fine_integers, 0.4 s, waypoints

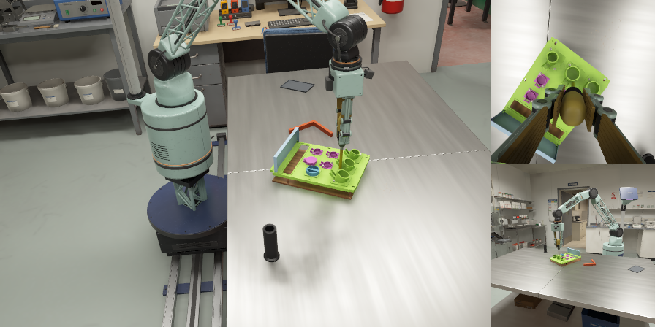R -94 -855 952, 1 0 -100, -82 -57 -1, 34. Base. Camera -1257 -1310 1708, 66 49 -57, 55 -83 -9
-9364,-85548,95153,-27797,14502,-140,3406,0,0,0

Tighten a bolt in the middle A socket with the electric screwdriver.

-9367,-85540,95252,-27798,14503,-138,2453,29,32,-3
